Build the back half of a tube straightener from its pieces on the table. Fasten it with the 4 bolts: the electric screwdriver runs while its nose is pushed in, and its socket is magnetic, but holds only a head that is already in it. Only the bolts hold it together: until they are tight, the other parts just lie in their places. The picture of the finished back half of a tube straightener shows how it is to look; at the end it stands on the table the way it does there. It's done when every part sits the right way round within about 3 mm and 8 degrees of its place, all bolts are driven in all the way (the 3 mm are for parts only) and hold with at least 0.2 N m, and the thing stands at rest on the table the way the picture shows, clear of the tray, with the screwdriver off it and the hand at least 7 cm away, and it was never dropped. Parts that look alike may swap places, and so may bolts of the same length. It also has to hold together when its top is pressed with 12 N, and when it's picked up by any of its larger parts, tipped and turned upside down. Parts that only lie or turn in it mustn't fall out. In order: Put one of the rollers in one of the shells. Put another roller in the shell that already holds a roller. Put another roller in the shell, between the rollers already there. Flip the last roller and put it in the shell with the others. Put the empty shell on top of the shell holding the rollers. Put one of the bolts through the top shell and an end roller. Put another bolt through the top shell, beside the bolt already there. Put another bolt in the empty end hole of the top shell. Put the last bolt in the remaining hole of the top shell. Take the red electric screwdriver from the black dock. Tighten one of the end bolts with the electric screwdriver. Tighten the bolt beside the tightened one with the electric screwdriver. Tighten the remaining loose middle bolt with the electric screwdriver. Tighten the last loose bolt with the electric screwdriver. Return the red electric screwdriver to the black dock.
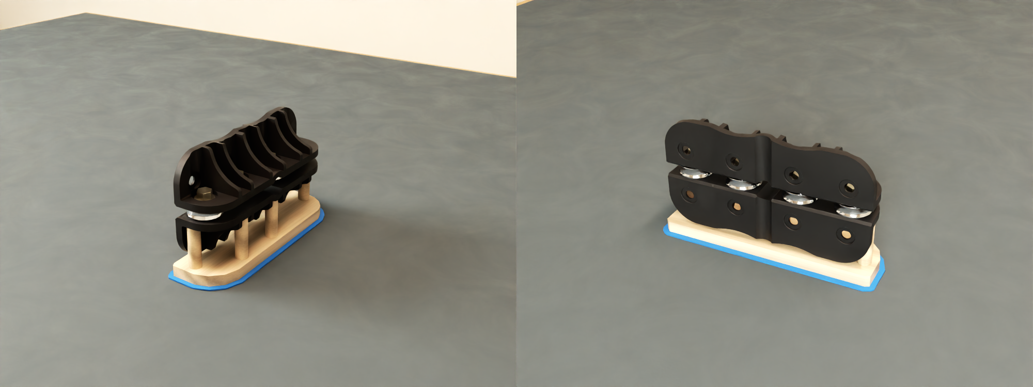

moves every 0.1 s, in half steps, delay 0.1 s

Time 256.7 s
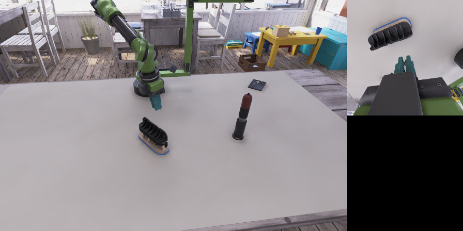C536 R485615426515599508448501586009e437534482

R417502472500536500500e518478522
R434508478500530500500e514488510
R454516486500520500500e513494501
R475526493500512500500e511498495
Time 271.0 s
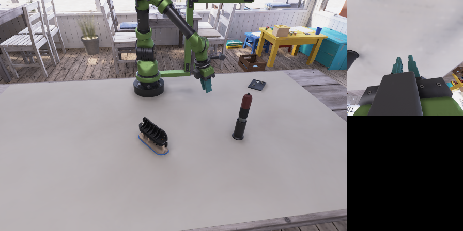C536 R548622477525596512458500591019e475521492

R588500563502494496500e549516476
R588502563501496494500
R588504563501496494500
R586504564502494496500
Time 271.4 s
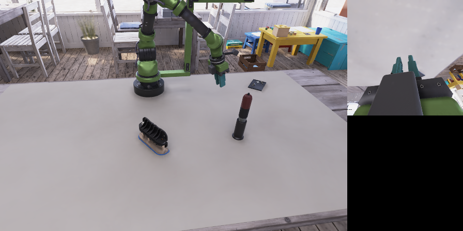C536 R565622489527595513455500589019e484523488

R588506563502494496500e570528488
R590508562502494496500
R590512562502494496500
R587516561502494496500
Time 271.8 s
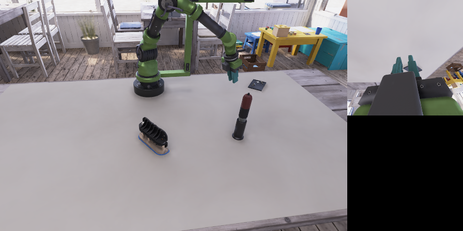C536 R584624503528595516451499587019e499529486

R585518563501496494500
R585522563501496494500e575546516
R587524561502494496500
R584524558502494496500
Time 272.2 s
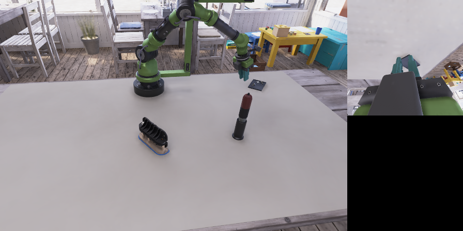C536 R604629518530594519448499585019e520540490

R583522557501494494500
R577522554502496496500
R563524544502496496500e550556523
R546524534e537552508
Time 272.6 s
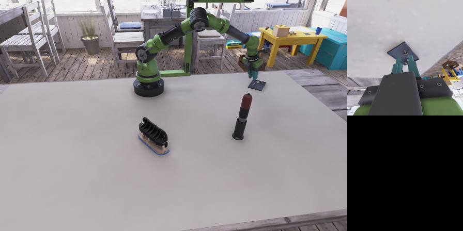C536 R619633529531593521445499583019e530549496

R528524519
R516520509
Re505512494
hold
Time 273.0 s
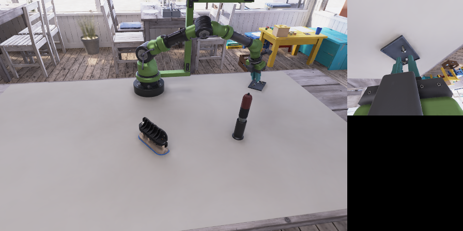C536 R624638533531592522444500583019e537558497

hold
hold
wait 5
R500504500
R499512498
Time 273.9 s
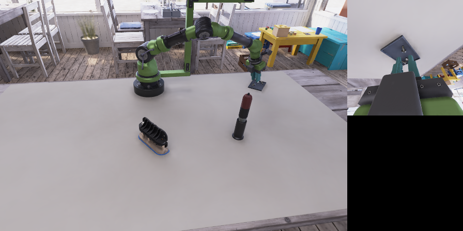C536 R624638533532592522444500583019e537558497

R498520497
R499522498
R499520498
R498514501
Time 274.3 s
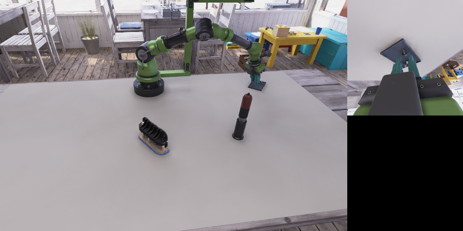C536 R624641532532592522444500583019e537560496

R500510500
R500508500
R500508500
hold
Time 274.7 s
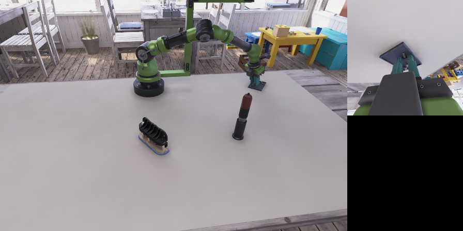C536 R624644532532592522444500583019e538561496

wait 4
R500500500500500500481
hold
hold
hold
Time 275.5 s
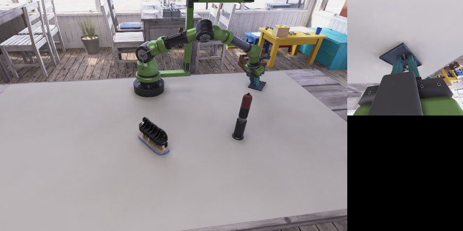C536 R623644532532592522444500583014e538561496

hold
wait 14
R500492500
R500482500
R495474496500498500500
